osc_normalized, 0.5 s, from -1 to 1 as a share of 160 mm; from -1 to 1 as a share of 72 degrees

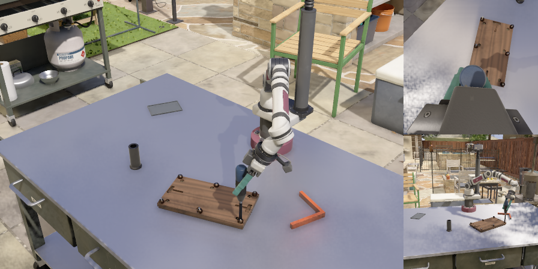R 462 241 167, 26 -43 -87, -85 -53 0, 34. Camera 1370 1070 1114, -58 -63 -52, -72 69 -3

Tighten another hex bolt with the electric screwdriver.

[0.001, 0.001, -0.018, 0.000, 0.000, 0.000, 1.00]
